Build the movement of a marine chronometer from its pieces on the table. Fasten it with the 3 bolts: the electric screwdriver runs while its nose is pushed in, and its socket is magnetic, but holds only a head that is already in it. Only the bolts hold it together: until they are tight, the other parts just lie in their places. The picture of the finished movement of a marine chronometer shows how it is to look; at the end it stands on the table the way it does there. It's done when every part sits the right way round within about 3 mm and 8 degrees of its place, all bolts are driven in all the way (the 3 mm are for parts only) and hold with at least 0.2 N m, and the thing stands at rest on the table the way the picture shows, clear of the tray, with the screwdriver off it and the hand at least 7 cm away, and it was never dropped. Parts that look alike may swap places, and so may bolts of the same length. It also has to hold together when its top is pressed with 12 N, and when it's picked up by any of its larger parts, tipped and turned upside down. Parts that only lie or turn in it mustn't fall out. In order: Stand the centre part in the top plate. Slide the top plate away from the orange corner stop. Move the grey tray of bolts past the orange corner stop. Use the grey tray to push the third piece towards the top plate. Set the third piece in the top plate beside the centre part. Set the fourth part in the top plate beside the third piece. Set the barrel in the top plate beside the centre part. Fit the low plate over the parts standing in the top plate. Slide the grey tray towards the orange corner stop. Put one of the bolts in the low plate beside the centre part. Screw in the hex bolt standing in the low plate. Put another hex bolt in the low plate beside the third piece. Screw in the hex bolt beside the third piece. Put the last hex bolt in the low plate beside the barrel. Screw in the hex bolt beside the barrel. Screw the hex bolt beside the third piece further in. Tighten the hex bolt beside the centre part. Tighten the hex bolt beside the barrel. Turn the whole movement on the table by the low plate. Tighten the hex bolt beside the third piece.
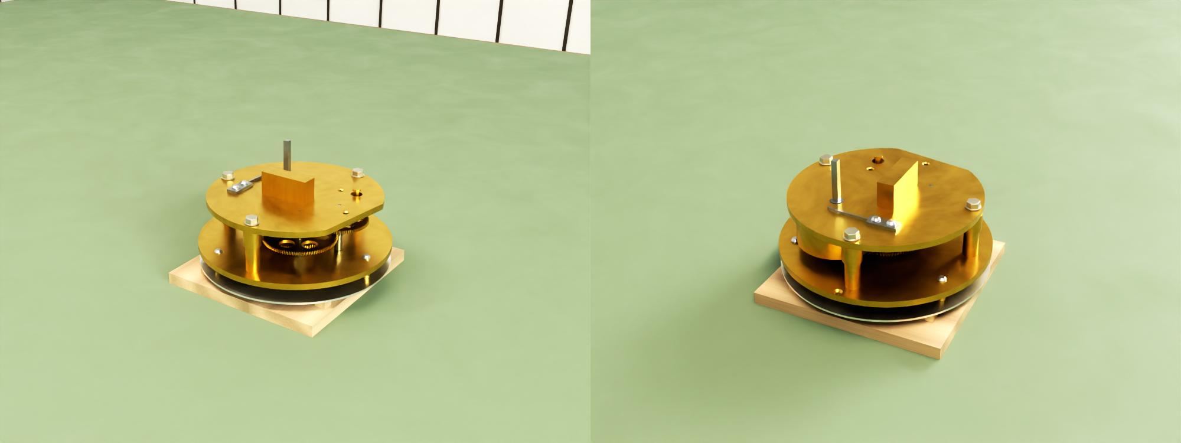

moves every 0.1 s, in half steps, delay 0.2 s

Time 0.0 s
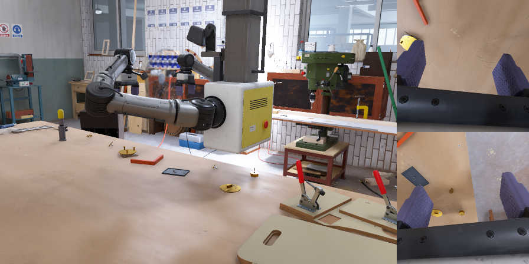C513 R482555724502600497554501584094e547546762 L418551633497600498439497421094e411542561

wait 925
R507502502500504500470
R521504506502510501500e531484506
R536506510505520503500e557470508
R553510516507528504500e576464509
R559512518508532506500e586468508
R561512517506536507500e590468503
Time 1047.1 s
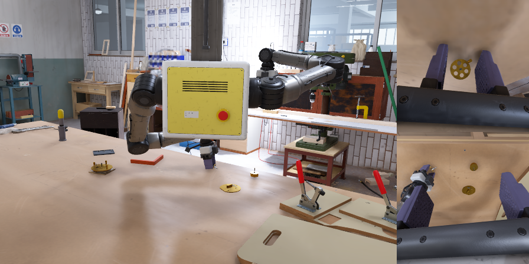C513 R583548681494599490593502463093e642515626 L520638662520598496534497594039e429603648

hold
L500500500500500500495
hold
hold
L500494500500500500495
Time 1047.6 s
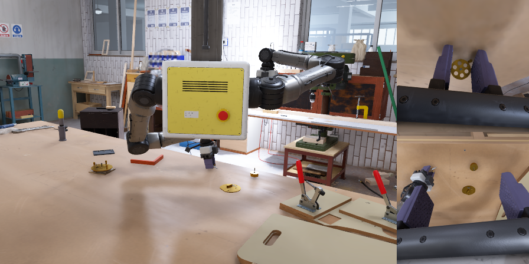C513 R583548681494599490593502463093e642515626 L520638662520598496534497594028e429603648

L500478500
L497462503498498499500
L491450505498496499500
L476446511495492502500
L454450521488482503500
L435454530483474504500
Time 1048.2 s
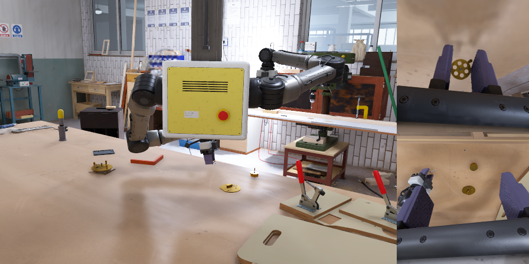C513 R583548681494599490593502463093e642515626 L519631662521598496533497594028e429601650

L423454537481470505500
L420456533480470506500e442468503
L422460529480470506500e433450508
L423468521482468507500
L426474516481468509500
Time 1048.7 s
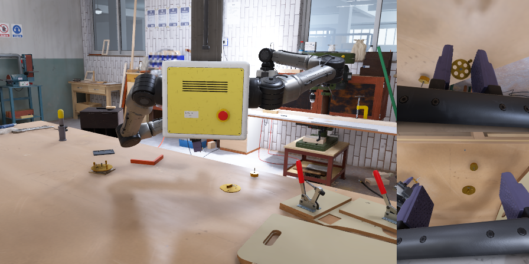C513 R582548681494599490593502463093e642516625 L504620670519597487513510599028e417595652

L428484506481470509500e446474483
L425488502480470511500e438460486
L422490499482470512500e435454483
L421492496482470512500
L423494493480470511500
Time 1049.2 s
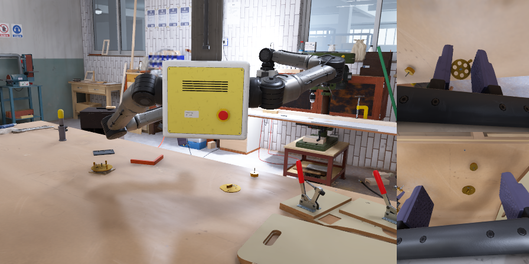C513 R583548681494599490593502463093e642515625 L481613674517595474481529594028e400584649

L425494492479470513500
L424494493481472514500
L422494494483472514500
L420494494482472516500
L423494493481472518500
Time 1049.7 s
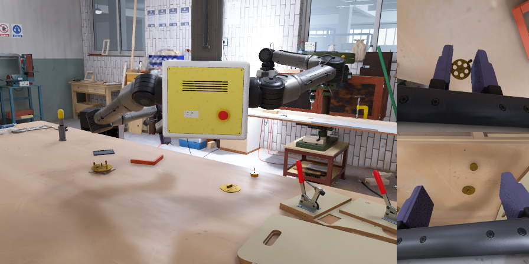C513 R583548681494599490593502463093e642515625 L460612673515591463453540579028e386577641

L425494492481472518500
L425496492481474518500
L425494492481474518500
L424494493481474518500
L424494493482474521500
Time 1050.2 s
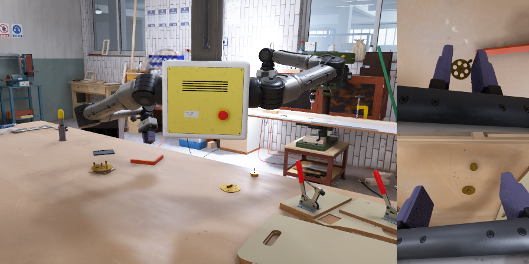C513 R583548681494599490593502463093e642515625 L439611671513586451429542556028e376569633

L425494492482476521500
L427498488482476521500
L426502485482476521500
L425506483482476523500
L424510478481478524500
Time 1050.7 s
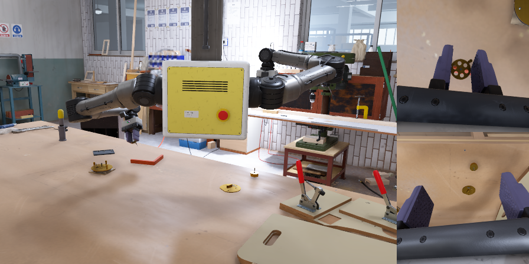C513 R583548681494599490593502463093e642515625 L420610668511580441413536533028e369563626

L424518469483478525500
L424526459483478525500
L424528454483478523500
L426528455483480523500
L432526460486484522500
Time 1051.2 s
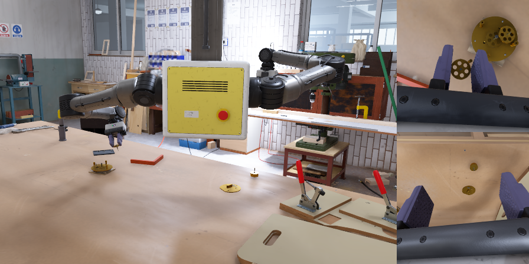C513 R583548681494599490593502463093e642515626 L397613660509570430402518505028e365557618

L449522467489488519500
L468516478493492512500
L487508490496496505500
hold
hold
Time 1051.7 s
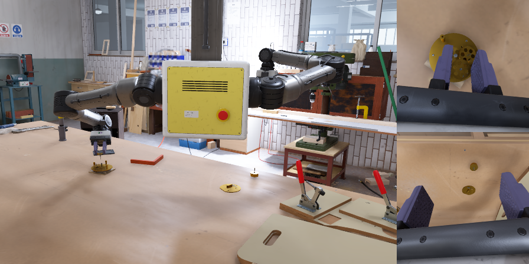C513 R583548681494599490593502463093e642515625 L381619650508563423400500490028e362554613

hold
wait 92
L498500499500500500509
L501500487
L503500468
L506502450
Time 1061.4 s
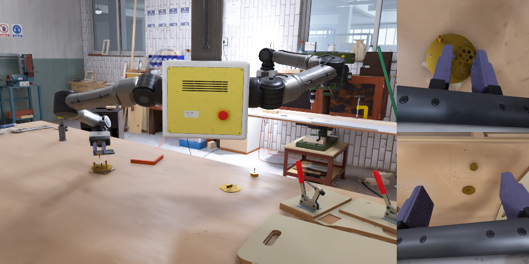C513 R583548681494599490593502463093e642515626 L381620650508563423401500490028e362554613

L508504442
L506510455498498499500
L504520476
L502524494
L501522503
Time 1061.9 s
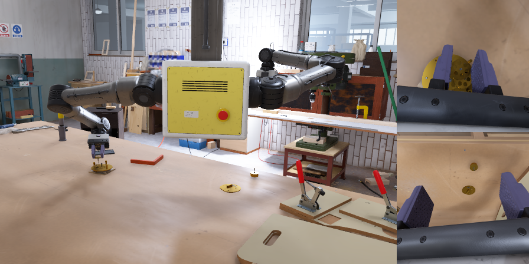C513 R582548681494599489593502463093e642515626 L382621638508563422401499490029e359548607

L498516504
L498512504
L499508502
hold
hold
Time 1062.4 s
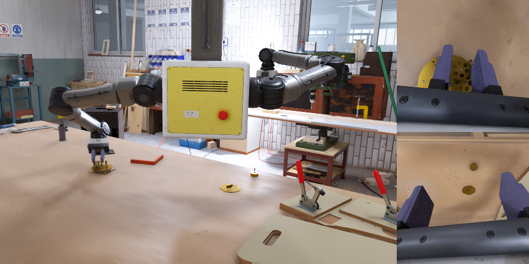C513 R583548681494599490593502463093e642515626 L382626638508562422401500489029e360551608

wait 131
L500502500
L500504500
L500504500
L500504500
L500504500
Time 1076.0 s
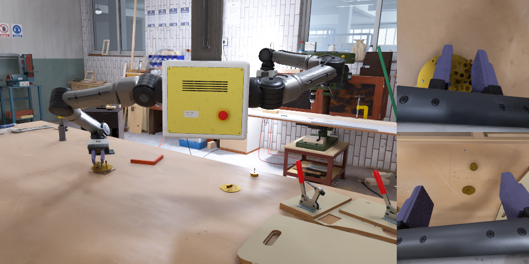C513 R583548681494599490593502463093e642515626 L382627638508562422401500489029e360551608

L500504500
hold
hold
hold
hold
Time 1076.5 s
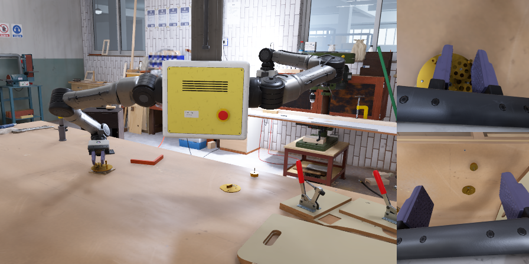C513 R583548681494599490593502463093e642515626 L382628638508562422401500489029e360552608

hold
hold
hold
hold
hold
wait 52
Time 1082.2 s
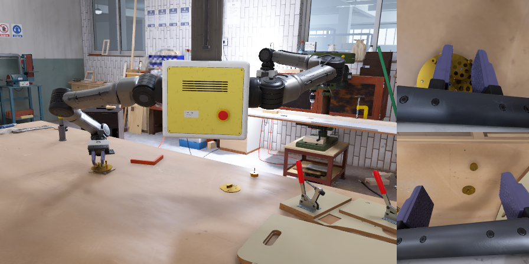C513 R583548681494599490593502463093e642515626 L382628638508562422401500489029e360552608

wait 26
L500502500
L500506500
L500508500
L501508498
L501506498
L500504500
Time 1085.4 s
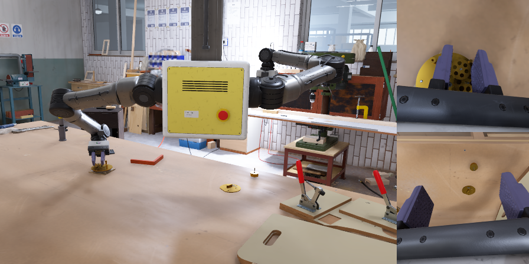C513 R583548681494599490593502463093e642515626 L382629638508562422401500489029e360553608

L500504500
L500504500
hold
hold
hold
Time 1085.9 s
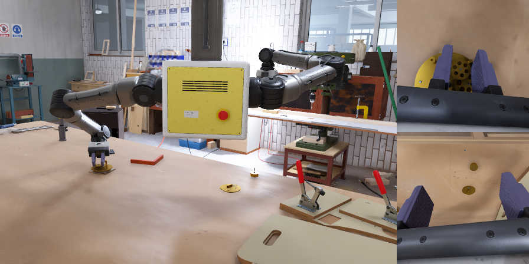C513 R583548681494599490593502463093e642515626 L382630638508562422401500489029e361553609

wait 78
L500500500500500500515
L500500500500500500511
hold
hold
hold
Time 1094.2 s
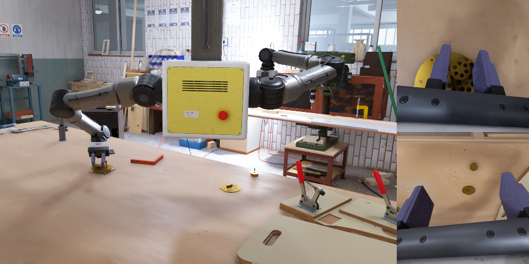C513 R583548681494599490593502463093e642515626 L382630638508562422401500489033e361553609

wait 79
L500494500
L499488497499500502476
L496486494
L493492491500502500500
L490496487502502501500
L488500486501502503500
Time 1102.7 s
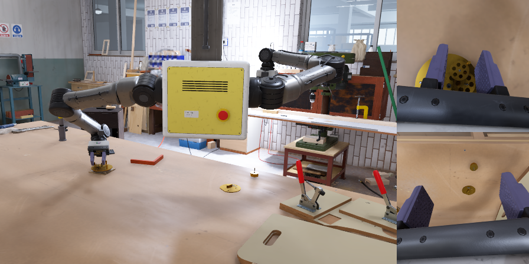C513 R583548681494599490593502463093e642515626 L382628637508562422401499489040e360552608

L493500491
hold
hold
L499500502500500500492
hold
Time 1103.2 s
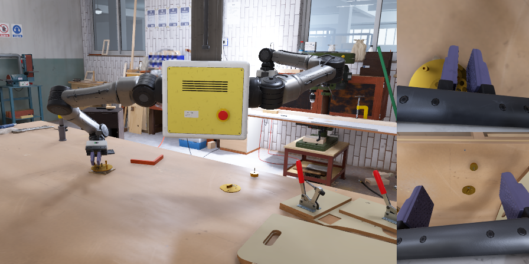C513 R583548681494599490593502463093e642515625 L380628635506563422400498491016e359550606

L500500500
hold
hold
hold
hold
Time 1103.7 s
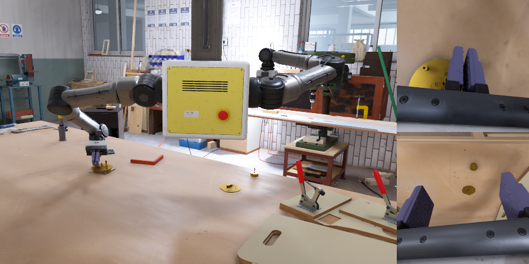C513 R583548681494599490593502463093e642515626 L380628635506563422400498491005e359550606

L500500500500496500500
L504500500500488500500
L507500499500480500500
L507500499500476500500
L507500499500474500500
L509500500500474500500
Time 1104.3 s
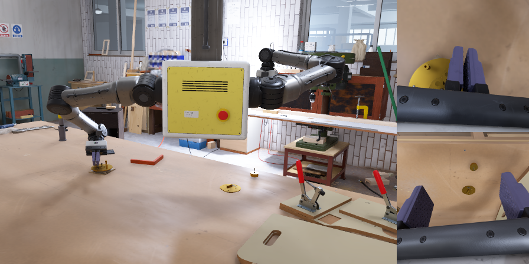C513 R583548681494599490593502463093e642515626 L381628635512563423402498483005e359549606

L509500500500472500500
L509500500500472500500
L510500502500472500500
L509500504500474500500
L509502504500474500500
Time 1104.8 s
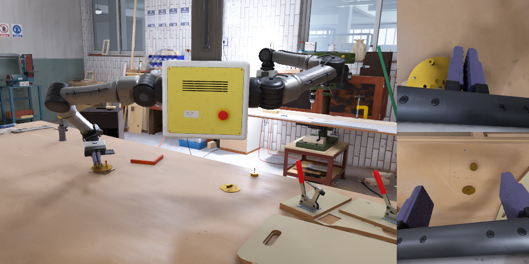C513 R583548681494599490593502463093e642515626 L383628634529563428408498461005e358546604

L509502504500472500500
L509500504500472500500
L508500506502474501500
L508500506502474501500
L508500506500472500500
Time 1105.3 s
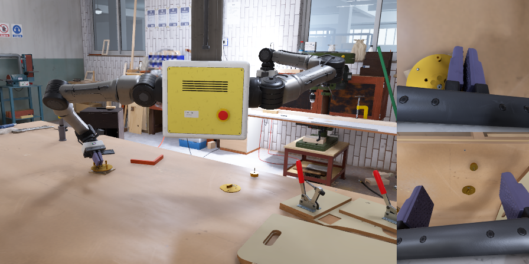C513 R583548681494599490593502463093e642515626 L386628634547563438422498438005e358543602

L506500507500472500500
L506500507501474498500
L506498507501476498500
L504500506500478500500
L504500506500480500500
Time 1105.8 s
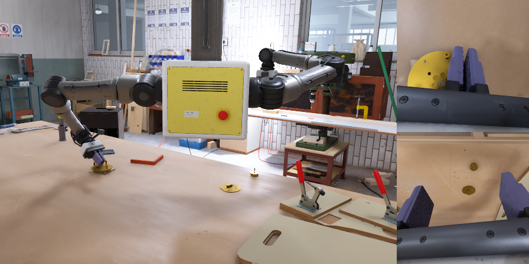C513 R583548681494599490593502463093e642515625 L388628635561563452439498421005e357539600

L502500505500484500500
L500498504500490500500
L499500502500496500513
L500500500
hold
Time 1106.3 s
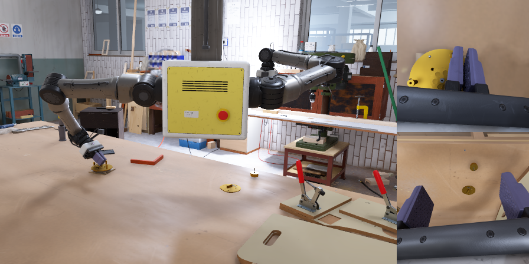C513 R583548681494599490593502463093e642515626 L389628637568563462453498412005e357537599

hold
hold
hold
hold
hold
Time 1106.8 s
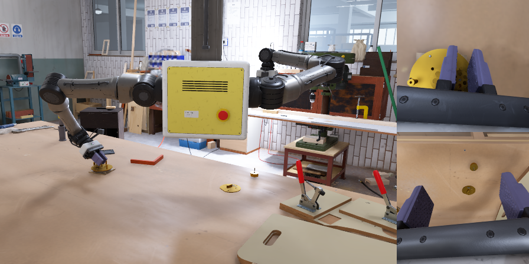C513 R583548681494599490593502463093e642515626 L389628637568563462453498412018e357537599

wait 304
R502504501 L500496500
R510514502 L500484500
R518528503 L502468501500500500540
R531546505 L507460503503502499540
R538560508 L515462506507504499540e500478485
R544570510e516532483 L536472511514510497540
R544572510 L557480518520514494540
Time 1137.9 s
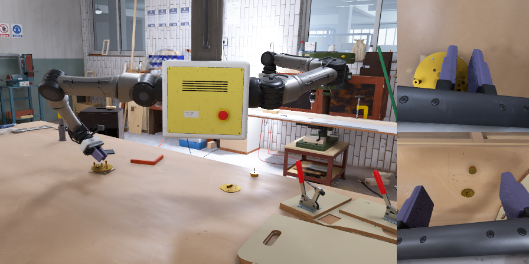C513 R586553682494599490593502463093e644518624 L389622637568563463453499412018e357533598

R544566508 L573486527527518494536
R541566507 L581494530529520493500
R533548505 L581490530529522493500
R521534502 L578492527529522493500
R510516502 L577492524528522495500
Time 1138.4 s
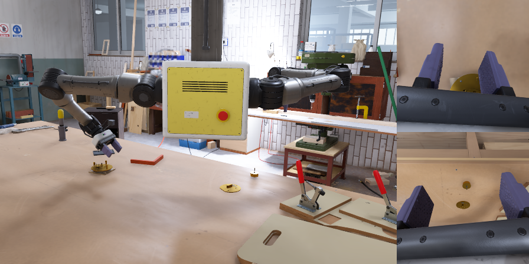C513 R598572684494599489593502463093e648527620 L404617643566567466442518421055e357533598

R504504502 L577494518528522495500
L577494514528522495500
L578496512528524495500
L577498507528524495500
L577500503527524494500e510538528
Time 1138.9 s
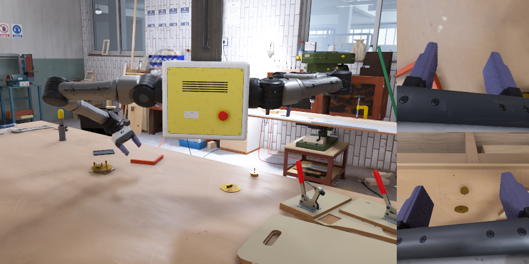C513 R600576685494599489593502463093e649529619 L425616650563572471428539442064e358541603

L576502500528524497500
L575502498528524497500
L576504496526524496500
L575504498526524496500
L574504499528524497500
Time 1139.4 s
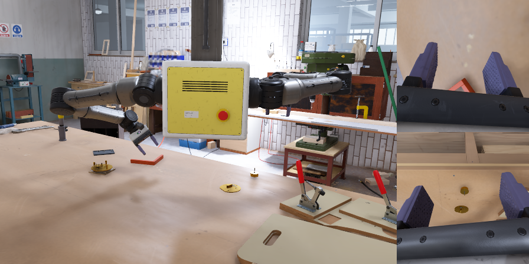C513 R600576685494599490593502463093e649529619 L444616651560576476421552468064e361552610

L575504498527526499500
L576504496527526499500
L579504495525526498500
L576504496525526498500
L573502497525526498500
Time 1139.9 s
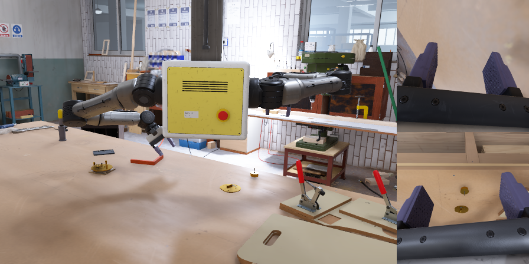C513 R600576685494599490593501463093e649529619 L466617651557580482419558505064e369567621

L573504497524526500500
L575504498526526500500e562544553
L576502496526526500500
L577500494524528500500
L577502494524528500500
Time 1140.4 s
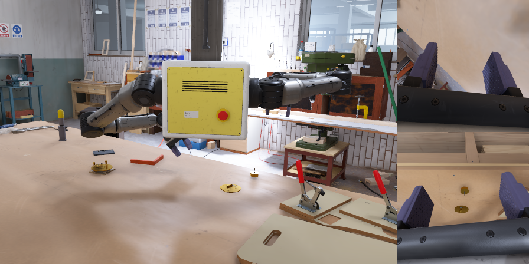C513 R600576685494599489593501463093e649529619 L487617651554583488424554537064e383581634

L577504494523528501500
L577504494523528501500
L578504497523528501500
L577506494523528501500
L575508487523528501500
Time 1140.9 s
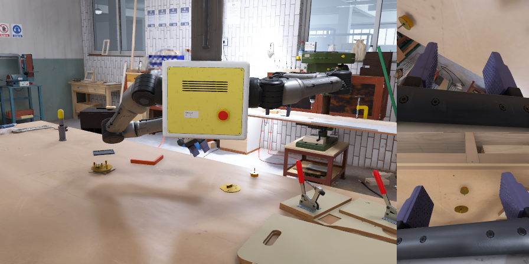C513 R600576685494599489593501463093e649529619 L508617650551586493438542566064e404591647

L573510482523528503500
L573510477523528503500
L575512473523530503500
L576512470521530502500e590500524
L575514467521530502500
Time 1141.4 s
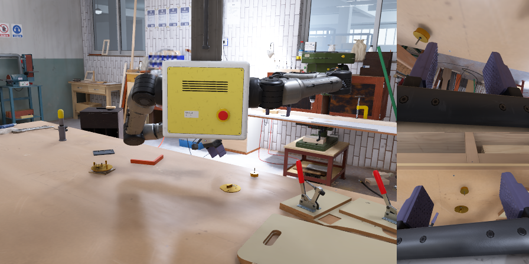C513 R600576685494599489593501463093e649529619 L527619647548588498455527585064e427595655

L574516465522530505500
L573516462522528505500
L569514462518526503500
L555514469514522504500
L539510480512516503500
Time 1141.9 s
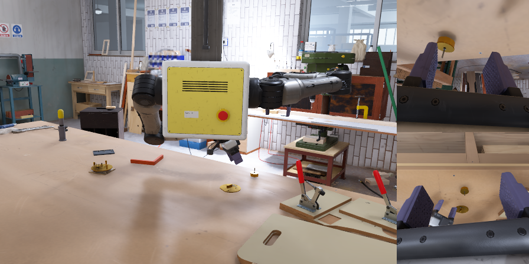C513 R600576685494599490593501463093e649529619 L550623637544590504482505598064e451595659

L519506491506508501500
hold
hold
hold
hold
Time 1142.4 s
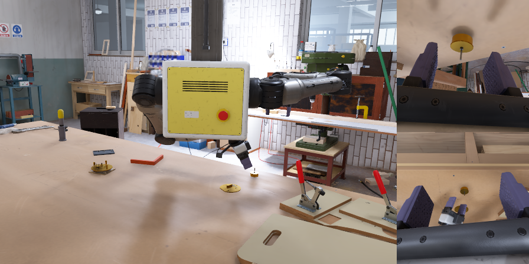C513 R600576685494599490593502463093e649529619 L559625632543590506495496600064e462594659

hold
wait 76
L503500499500498500460
L509504500500492500460
L515510500500486500460
L523514501497478501460
